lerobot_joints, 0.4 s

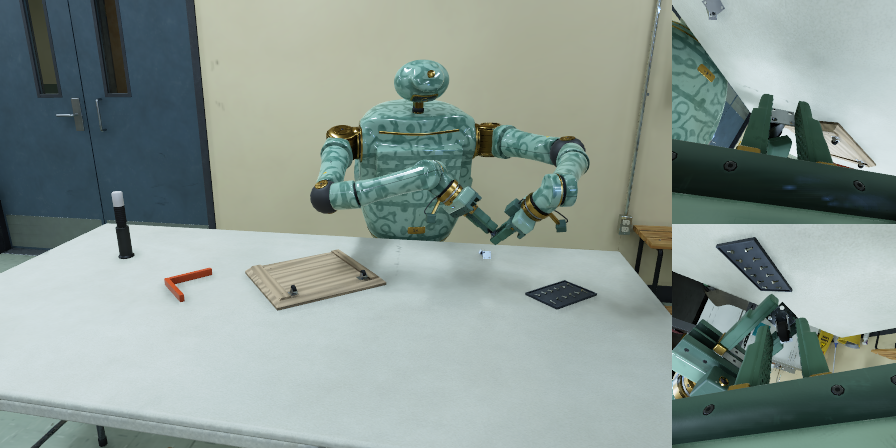R joints 84 16 -71 101 -131 67 131, 527 122 152, 21 74 -64, -88 -15 -46, 24. L joints 106 29 -100 64 -81 118 58, 540 141 130, -54 -46 -71, 81 -50 -29, 23. Torso joints 199. Base. Camera 1797 -310 578, -95 2 -30, 3 100 -2
{"right_j1.pos": 83.9, "right_j2.pos": 15.8, "right_j3.pos": -70.6, "right_j4.pos": 101.2, "right_j5.pos": -131.3, "right_j6.pos": 66.7, "right_j7.pos": 131.3, "right_grip.pos": 22, "left_j1.pos": 106.2, "left_j2.pos": 29.4, "left_j3.pos": -100.1, "left_j4.pos": 63.7, "left_j5.pos": -81.3, "left_j6.pos": 117.5, "left_j7.pos": 58.2, "left_grip.pos": 21, "t1.pos": 198.7, "forward.pos": 0.0, "left.pos": 0.0, "turn_left.pos": 0.0}

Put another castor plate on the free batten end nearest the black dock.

{"right_j1.pos": 83.6, "right_j2.pos": 15.1, "right_j3.pos": -70.8, "right_j4.pos": 100.4, "right_j5.pos": -131.8, "right_j6.pos": 66.3, "right_j7.pos": 131.3, "right_grip.pos": 22, "left_j1.pos": 106.2, "left_j2.pos": 29.4, "left_j3.pos": -100.1, "left_j4.pos": 63.6, "left_j5.pos": -81.2, "left_j6.pos": 117.6, "left_j7.pos": 58.1, "left_grip.pos": 0, "t1.pos": 198.8, "forward.pos": 0.0, "left.pos": 0.0, "turn_left.pos": 0.0}
